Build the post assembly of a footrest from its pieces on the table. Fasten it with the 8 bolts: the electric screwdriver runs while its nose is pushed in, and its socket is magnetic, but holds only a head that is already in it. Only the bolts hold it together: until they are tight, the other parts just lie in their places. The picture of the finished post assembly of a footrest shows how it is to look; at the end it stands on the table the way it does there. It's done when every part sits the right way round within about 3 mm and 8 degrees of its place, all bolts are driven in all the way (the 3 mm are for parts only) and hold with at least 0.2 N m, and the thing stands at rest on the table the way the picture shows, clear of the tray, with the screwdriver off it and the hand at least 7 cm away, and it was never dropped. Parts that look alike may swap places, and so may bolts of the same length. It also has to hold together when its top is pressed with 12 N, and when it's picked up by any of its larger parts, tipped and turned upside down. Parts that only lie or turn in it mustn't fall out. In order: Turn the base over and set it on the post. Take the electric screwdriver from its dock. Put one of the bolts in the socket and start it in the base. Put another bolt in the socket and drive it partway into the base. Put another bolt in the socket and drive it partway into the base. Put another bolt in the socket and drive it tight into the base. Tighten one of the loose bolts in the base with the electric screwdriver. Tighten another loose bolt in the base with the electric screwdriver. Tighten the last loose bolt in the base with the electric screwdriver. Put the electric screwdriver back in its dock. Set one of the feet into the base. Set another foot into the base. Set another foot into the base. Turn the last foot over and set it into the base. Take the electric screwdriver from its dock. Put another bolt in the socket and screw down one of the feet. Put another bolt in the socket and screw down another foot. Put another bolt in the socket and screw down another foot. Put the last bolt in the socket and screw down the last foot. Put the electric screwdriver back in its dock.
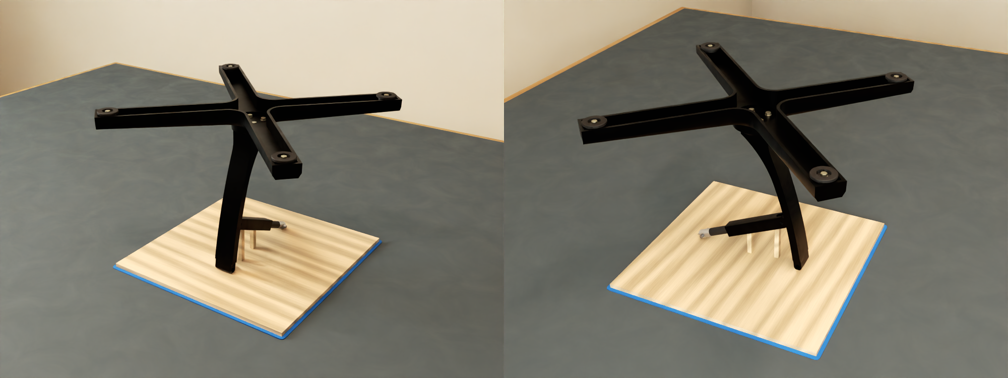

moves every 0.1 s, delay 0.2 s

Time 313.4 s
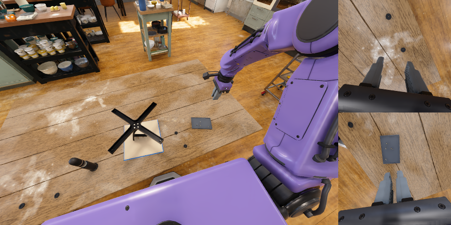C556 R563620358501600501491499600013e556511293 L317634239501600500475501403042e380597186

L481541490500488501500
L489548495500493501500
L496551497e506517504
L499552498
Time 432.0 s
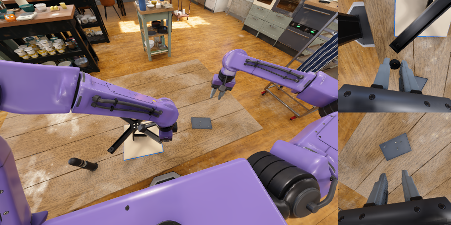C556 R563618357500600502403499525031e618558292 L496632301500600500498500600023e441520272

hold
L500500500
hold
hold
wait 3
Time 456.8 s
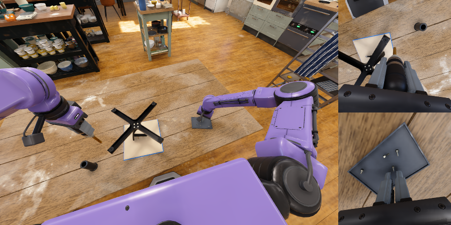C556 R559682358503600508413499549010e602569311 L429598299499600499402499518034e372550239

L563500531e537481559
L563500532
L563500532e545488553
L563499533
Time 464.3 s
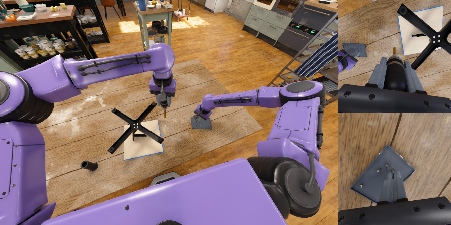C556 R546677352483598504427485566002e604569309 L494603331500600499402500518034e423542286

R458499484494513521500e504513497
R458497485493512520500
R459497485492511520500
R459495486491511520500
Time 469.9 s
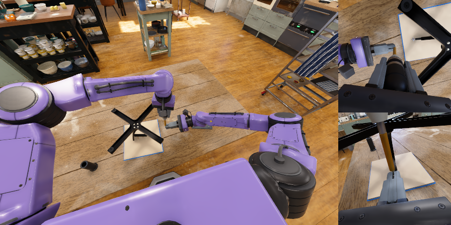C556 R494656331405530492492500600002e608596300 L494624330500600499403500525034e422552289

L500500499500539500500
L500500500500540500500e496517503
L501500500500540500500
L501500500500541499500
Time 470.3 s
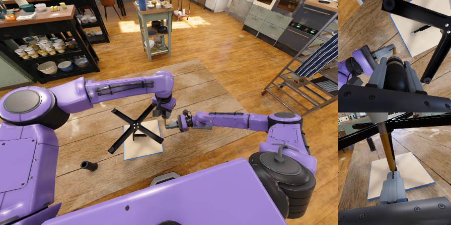C556 R494656331405530492491500600002e608596300 L494624330499600500421499562034e421557290

R500500500499500501500 L501500499500541499500e497517502
L500499499500541500500
L500499499500540500500
L500498499499540500500e499516501
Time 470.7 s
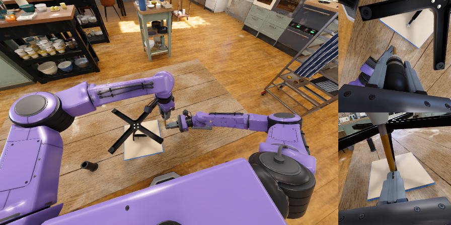C556 R494657331405529492491500600001e608596300 L494625329499600500457499590034e420563291

R500500499 L500498499499534500500
hold
L501498499500511500500
hold
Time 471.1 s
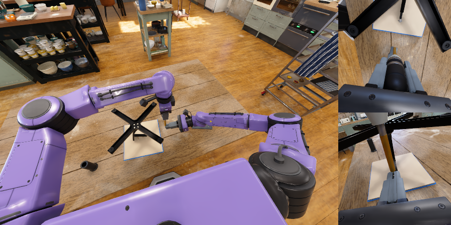C556 R494655330405529492491500600001e608596299 L494624329499600500494500600034e420566291

hold
hold
hold
hold
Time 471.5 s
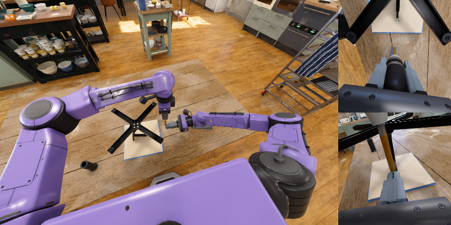C556 R494655331405529492492500600001e609596299 L494624329499600500497499600034e420566291

R499501500500500500514
R500501500501500500512
hold
L499499500
hold
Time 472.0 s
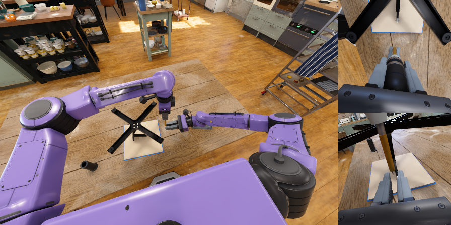C556 R494656331405529492491500600013e608596299 L494623329499600500497500600034e420566291

hold
hold
hold
hold
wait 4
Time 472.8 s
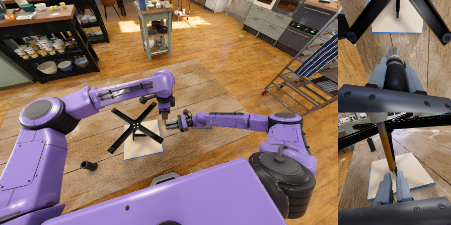C556 R495656331405529492491500600013e608596299 L494623329499600500497500600034e420566291

hold
hold
hold
hold
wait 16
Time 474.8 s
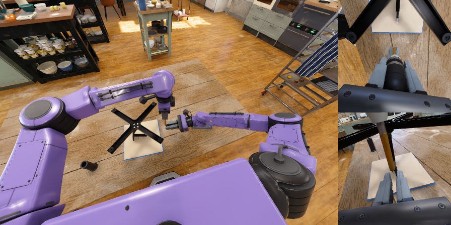C556 R495656331405529492491500600013e608596299 L494623329499600500497500600034e420566291

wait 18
L500497500
L500492500
L500482500
L499465499
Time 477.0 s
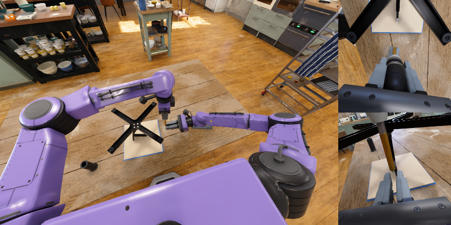C556 R495656331405529492491500600013e608596299 L494623329499600500497500600034e420566291

L499450498500499500500e501472496
L499440496500496500500
L499441492500493500500
L497456484500487500500e495468490
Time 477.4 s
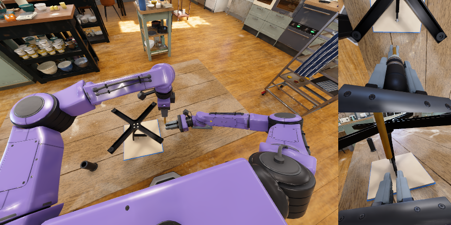C556 R495656331405529492491500600013e608596299 L494610329499600500496500600034e420558290

L495473478500481500500
L494487473500477500500
R499499500 L493494471499476500500
L493498471499476500500e485484489
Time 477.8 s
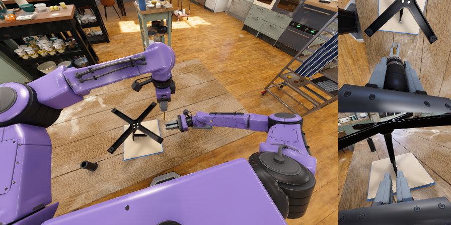C556 R494656331405529492491500600013e608596299 L493599323500600501479499598034e417548287

L494499470499476500500
L494499471500475500500
L494500471500475500500
R500500499 L494499471500475500500e489484486
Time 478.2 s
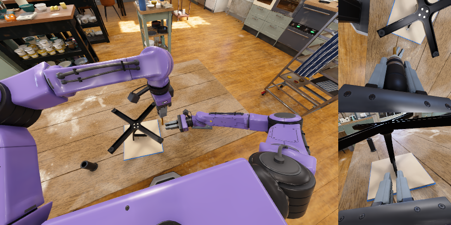C556 R494656331405529492491500600013e608596299 L491599314499600500453500588034e413543283

L495499472500476500500
L495500474500479500500
L496503479500483500500
L497507485500488500500
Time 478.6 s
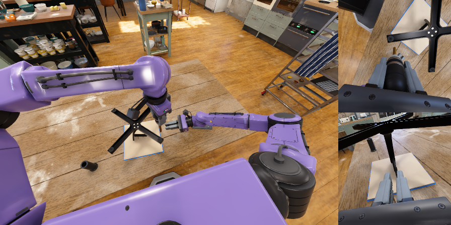C556 R494656331405529492491499600013e608596300 L489599305500600500431499573034e410538279

L498509491500493500500
hold
hold
hold
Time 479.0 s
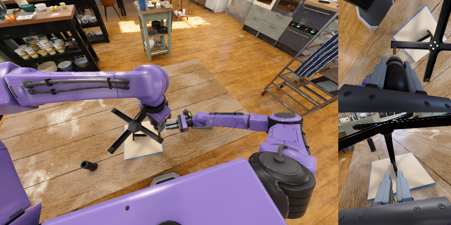C556 R494656331405529492491499600013e608596299 L488601301499600501424499565034e408536277

hold
L500499499
hold
hold
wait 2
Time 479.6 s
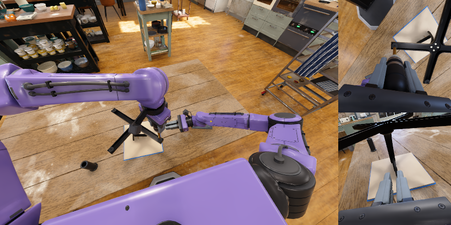C556 R494656331405529492491499600013e608596299 L488602301500600500424499565034e408536277

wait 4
L499501500
L498503500
L498505500
L498505500
L498505500
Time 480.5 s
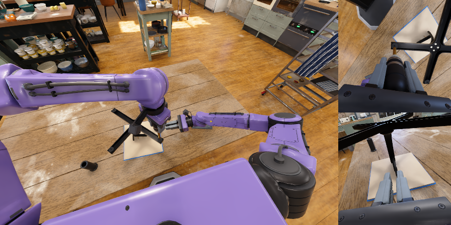C556 R494656331405529492491499600013e608596299 L488602301500600500424499565034e408536277

L499504500
L499503500
hold
hold
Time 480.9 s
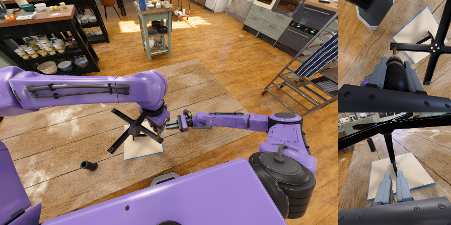C556 R494656331405529492491499600013e608596299 L487604301500600500424499565034e408537277

hold
hold
hold
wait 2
L500501500e499504503
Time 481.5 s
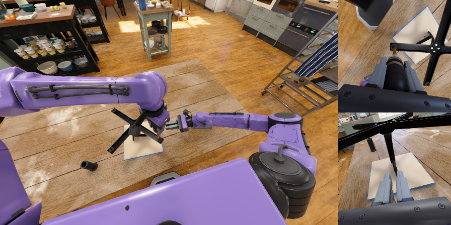C556 R494656331405529492491499600013e608596299 L487605301500600500424499565034e408537278

L500503500
L500504500
L499504499
L499504499
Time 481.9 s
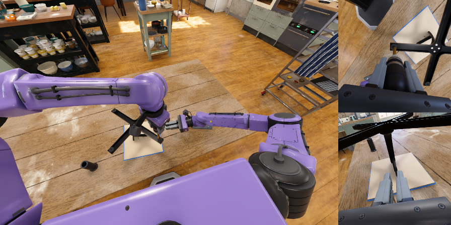C556 R494656331405529492491500600013e608596299 L487606302500600500424499565034e407539278

L499504499
L500504499
L500499500
hold
